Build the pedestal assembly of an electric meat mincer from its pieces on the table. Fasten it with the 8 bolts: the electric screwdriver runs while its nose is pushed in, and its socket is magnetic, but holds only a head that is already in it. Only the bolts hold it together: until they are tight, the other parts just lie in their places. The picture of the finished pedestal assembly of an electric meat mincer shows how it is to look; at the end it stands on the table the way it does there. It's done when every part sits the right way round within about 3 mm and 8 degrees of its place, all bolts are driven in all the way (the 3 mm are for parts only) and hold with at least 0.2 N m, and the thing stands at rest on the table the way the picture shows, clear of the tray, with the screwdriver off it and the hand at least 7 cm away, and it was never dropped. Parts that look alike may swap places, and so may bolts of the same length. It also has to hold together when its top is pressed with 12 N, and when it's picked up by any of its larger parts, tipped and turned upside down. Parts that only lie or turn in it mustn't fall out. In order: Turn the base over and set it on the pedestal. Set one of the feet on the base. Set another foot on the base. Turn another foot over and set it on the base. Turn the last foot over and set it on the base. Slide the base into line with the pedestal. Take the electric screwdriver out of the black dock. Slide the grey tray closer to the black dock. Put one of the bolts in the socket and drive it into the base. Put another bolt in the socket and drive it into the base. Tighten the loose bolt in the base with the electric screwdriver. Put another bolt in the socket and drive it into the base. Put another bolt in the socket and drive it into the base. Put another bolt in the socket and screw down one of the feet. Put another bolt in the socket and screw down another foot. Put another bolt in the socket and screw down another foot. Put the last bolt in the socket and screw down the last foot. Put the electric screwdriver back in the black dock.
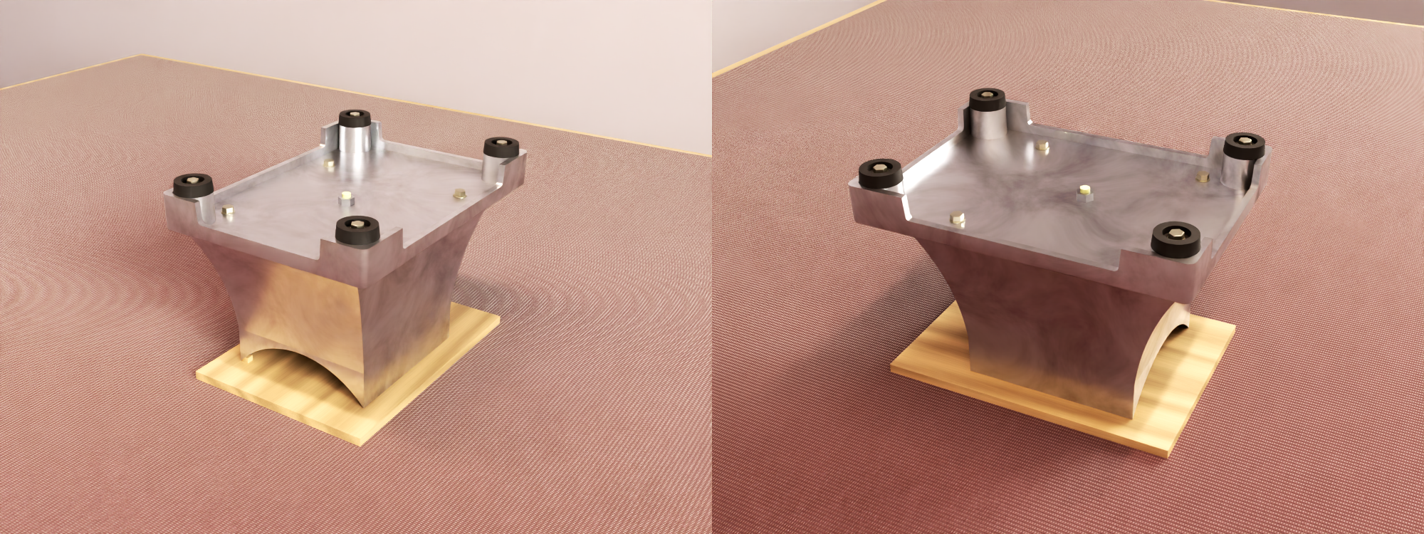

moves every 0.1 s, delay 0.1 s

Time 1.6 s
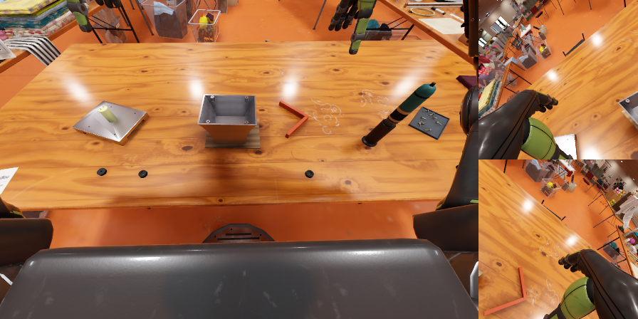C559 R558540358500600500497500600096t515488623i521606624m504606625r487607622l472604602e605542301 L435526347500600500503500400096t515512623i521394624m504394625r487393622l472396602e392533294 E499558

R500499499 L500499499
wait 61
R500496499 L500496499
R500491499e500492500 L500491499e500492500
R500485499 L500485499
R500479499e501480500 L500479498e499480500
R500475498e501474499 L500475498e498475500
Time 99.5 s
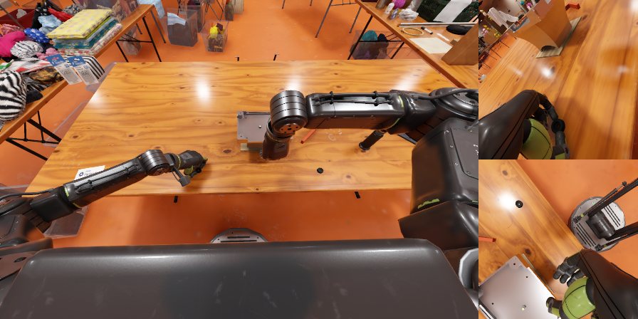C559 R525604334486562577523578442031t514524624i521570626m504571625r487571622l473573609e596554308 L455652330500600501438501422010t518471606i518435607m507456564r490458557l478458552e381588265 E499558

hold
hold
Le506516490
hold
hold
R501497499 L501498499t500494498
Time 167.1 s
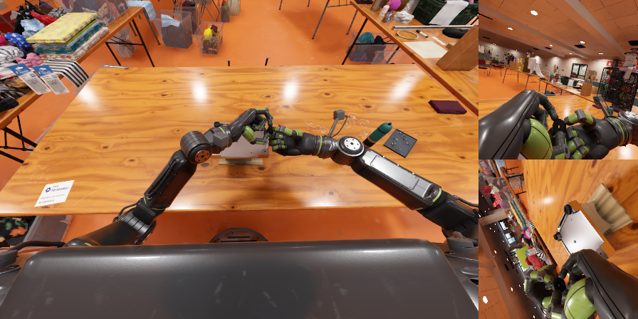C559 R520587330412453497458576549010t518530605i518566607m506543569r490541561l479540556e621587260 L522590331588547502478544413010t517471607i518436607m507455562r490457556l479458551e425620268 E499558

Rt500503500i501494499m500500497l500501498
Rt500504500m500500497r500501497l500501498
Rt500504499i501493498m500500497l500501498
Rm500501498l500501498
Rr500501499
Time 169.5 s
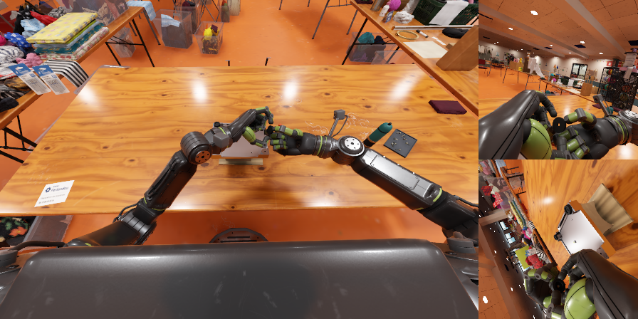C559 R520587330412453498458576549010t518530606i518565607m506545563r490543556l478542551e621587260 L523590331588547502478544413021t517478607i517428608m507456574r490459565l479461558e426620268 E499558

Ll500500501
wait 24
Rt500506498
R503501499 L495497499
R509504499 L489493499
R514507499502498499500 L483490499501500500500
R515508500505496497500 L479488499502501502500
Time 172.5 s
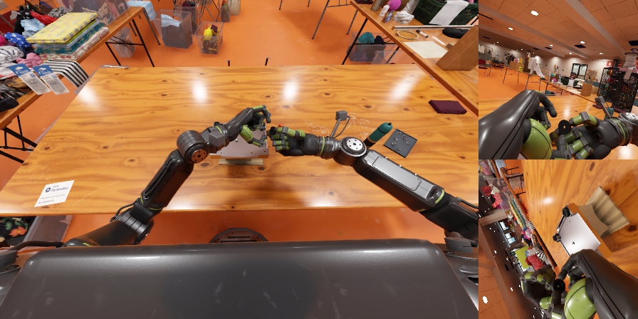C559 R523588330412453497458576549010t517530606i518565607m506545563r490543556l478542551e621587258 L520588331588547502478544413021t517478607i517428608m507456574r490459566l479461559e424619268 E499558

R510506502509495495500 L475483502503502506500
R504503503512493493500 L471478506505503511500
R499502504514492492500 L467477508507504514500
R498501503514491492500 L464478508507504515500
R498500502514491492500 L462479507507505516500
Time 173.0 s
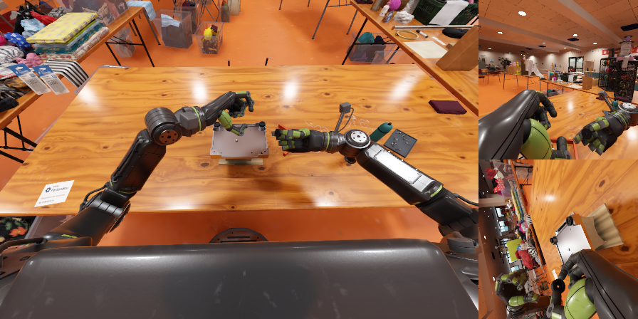C559 R527592331409466478459570559010t517530606i518565607m506545563r490543556l478542551e620588260 L505579334578562503466546418021t517478607i517428608m507456574r490459566l479461559e410609277 E499558

R498501501515492492500 L462480506507505516500
R498501501515492492500 L460484505507505515500
R498500502514492492500 L457487504507506515500
R498499502514492492500 L454491502507506514500
R498500502514492492500 L452496500506506514500
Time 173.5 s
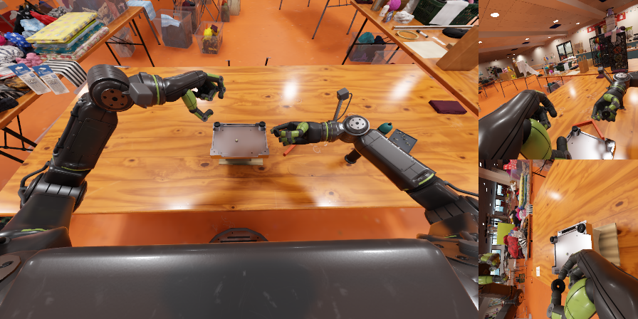C559 R526594332410488457459559570010t517530606i518565607m506545563r490543556l478542551e617588267 L482572337558581506445544429021t517478607i517428608m507456574r490459566l479461559e393590282 E499558

R498500501514491492500 L452501500505506513500
R499500501514491492500 L456503501505506512500
R499500501514492492500 L457507501505506512500
R498500501514492492500 L457510500505505511500
R498500501514492492500 L456513499505505510500
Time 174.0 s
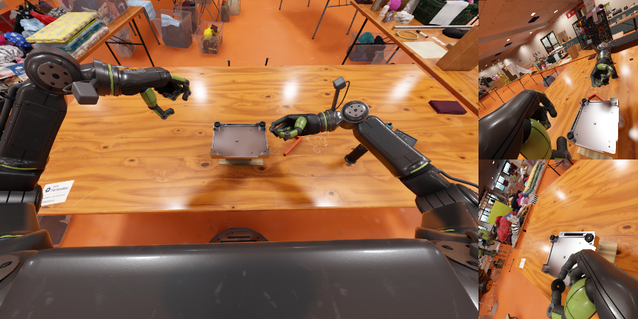C559 R526595332418514444455545577010t517530606i518565607m506545563r490543556l478542551e615588274 L457574338538592509429536439021t517478607i517428608m507456574r490459566l479461559e381580273 E499558

R498499501514492492500 L456514497504506509500
R498500500514491492500 L460513497503505508500
R498500500514491493500i501495498 L466511497503504507500
R498500500514492493500 L476508497502503506500
R498500499514492492500 L485504497502502504500
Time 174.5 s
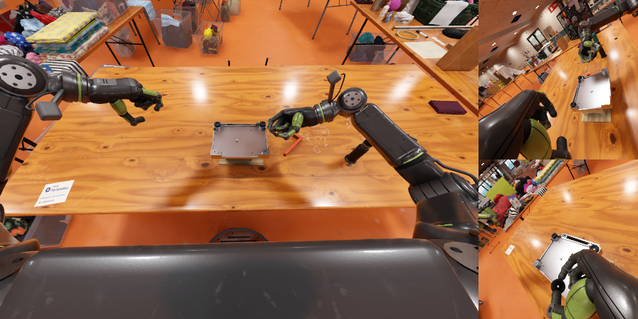C559 R525597333432540439448532579010t517530606i518565607m506545563r490543556l478542551e612586280 L435582337525596513419528448021t517478607i517428608m507456574r490459566l479461559e374576261 E499558

R498500500515492492500 L492501498501501502500
R498500500514492492500
R498500499514491492500
R499500499514491493500
R499500499514492493500e499492506
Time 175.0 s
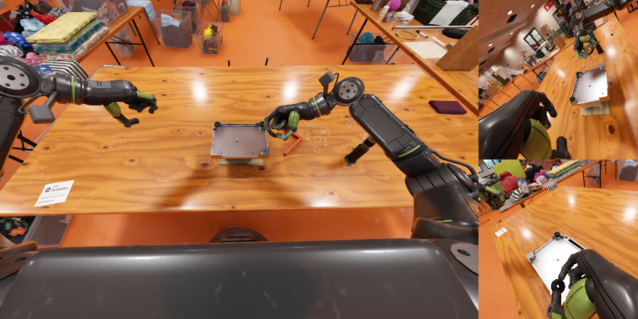C559 R525598333449565444439519577010t517530606i518565608m506545563r490543556l478542551e610583284 L432583337523596514418527450021t517478607i517428608m507456574r490459566l479461559e373575259 E499558

R499500499514492492500
R499501500515492492500
R498502499515492492500
R498501498514492493500
R497500498514491493500
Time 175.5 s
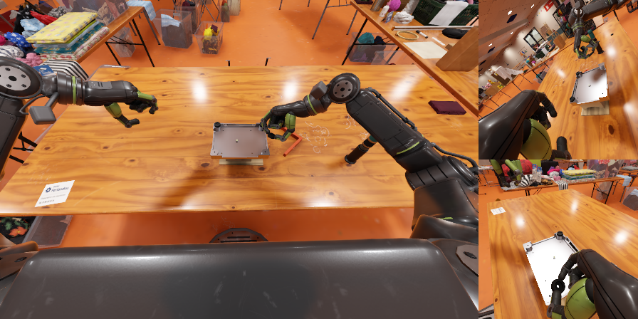C559 R525600334466583456430509571010t517530606i518565608m506545563r490543556l478542551e610581287 L432583337523596513418527450021t517478607i517428608m507456574r490459566l479461559e373575259 E499558

R497500498514491492500
R498501498514492492500
R499501498514492492500
R498502498514492492500
R498502498514492493500
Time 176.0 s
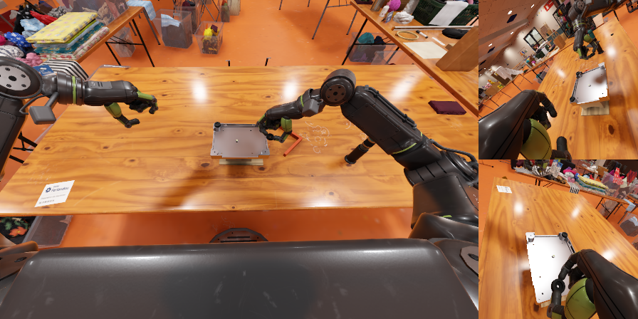C559 R524602334487597478419502559010t517530606i518565608m506545563r490543556l478542551e609579289 L432583337523596513418527450021t517478607i517428608m507456574r490459566l479461559e373575259 E499558

R498502498514491493500
R499506498513492493500
R500512498510494495500
R500514497506497497500
R501513497
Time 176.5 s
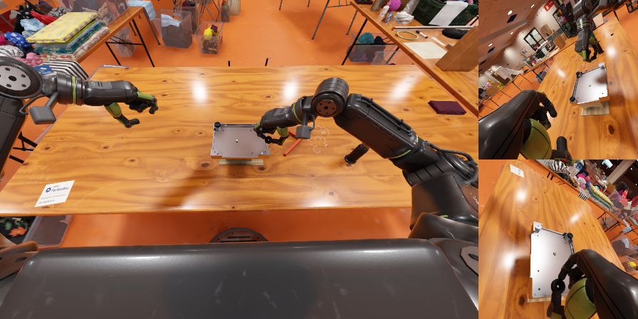C559 R523606335500600499412500548010t517530606i518565608m506545563r490543556l478542551e608579290 L432583337523596513418527450021t517478607i517428608m507456574r490459566l479461559e373575259 E499558

R501509498
hold
hold
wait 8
R501500499
hold
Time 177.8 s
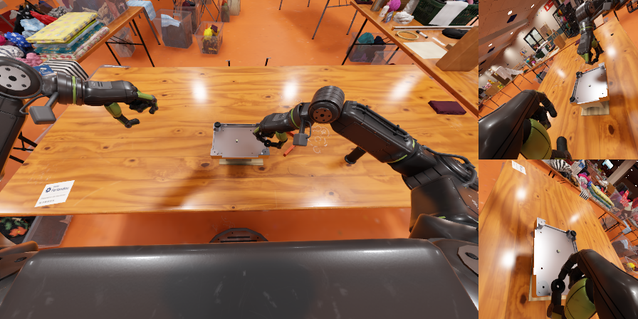C559 R523610334500600500412500548010t517530606i518565608m506545563r490543556l478542551e609581288 L432583337523596513418527450021t517478607i517428608m507456574r490459566l479461559e373575259 E499558

hold
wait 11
R499502497
R497506494
R496509493
R498509494
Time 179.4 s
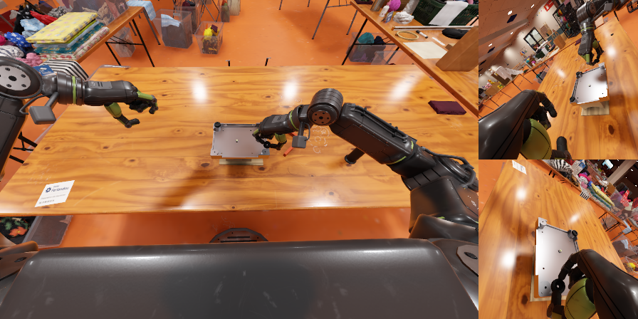C559 R523611333500600500412500548010t517530606i518565608m506545563r490543556l478542551e609582288 L432583337523596513418527450021t517478607i517428608m507456574r490459566l479461559e373575259 E499558

R499508495
R500506497
R501504499
R502504500
hold
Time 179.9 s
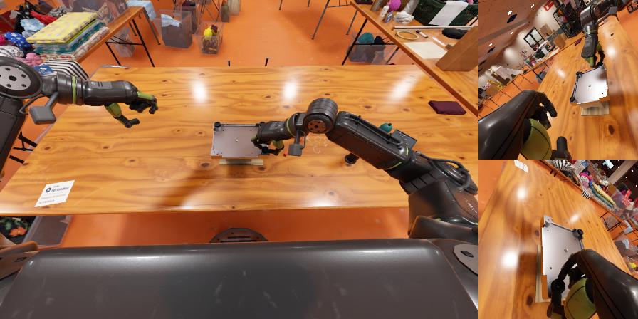C559 R522616332500600500412500548010t517530606i518565608m506545563r490543556l478542551e609584287 L432583337523596513418527450021t517478607i517428608m507456574r490459566l479461559e373575259 E499558

hold
hold
hold
hold
hold
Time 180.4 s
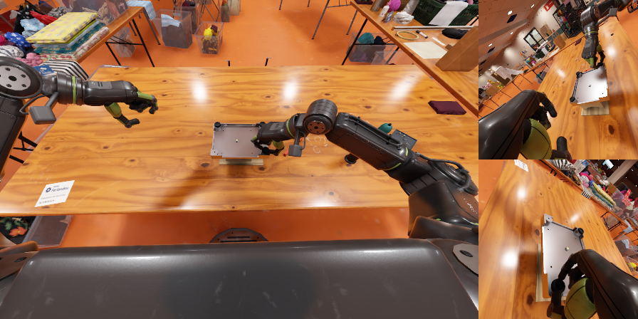C559 R522616332500600500412500548010t517530606i518565608m506545563r490543556l478542551e609584286 L432583337523596513418527450021t517478607i517428608m507456574r490459566l479461559e373575259 E499558

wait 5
Rt500503499i500498499
Rt500499500i500501500
Rt500497501i500502500
Rt500496502i500504500
Rt500496500i500503500m500499502r500499502l500499501
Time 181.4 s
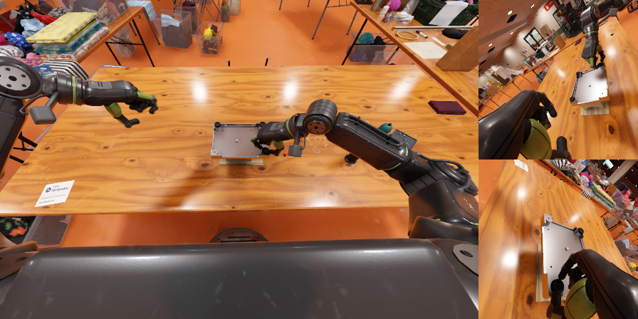C559 R522616332500600500412500548013t517528607i518567608m506545563r490543556l478542551e609584286 L432583337523596513418527450021t517478607i517428608m507456574r490459566l479461559e373575259 E499558

Rm500498506r500499504l501498503
Rm500498507l501498506
Rt499498500i499501500m500499507r500499506l500500504
Rt499496500i499503500m500500505l500500502
Ri499503500m500500504r500499505l500500502
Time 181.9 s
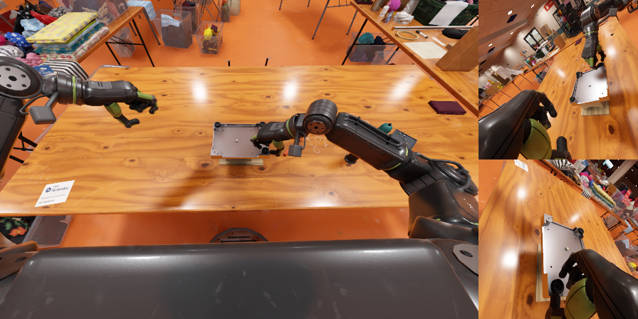C559 R522616332500600500412500548017t517524606i517570608m506543571r490541562l478540556e609584286 L432583337523596513418527450021t517478607i517428608m507456574r490459566l479461559e373575259 E499558

Rr500500502
Rr500500502l500500502
hold
hold
hold
Rl501499501
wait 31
R500495499
R500489499
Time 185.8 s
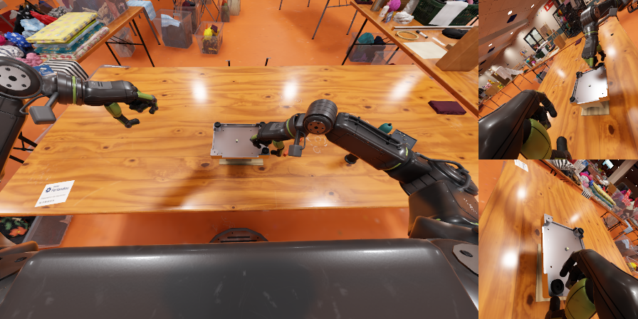C559 R522616332500600500412500548021t517521606i517572608m506543574r490540566l479539560e609584286 L432583337523596513418527450021t517478607i517428608m507456574r490459566l479461559e373575259 E499558

R500484499
R500480500
R500476500
R501475499
R501480499
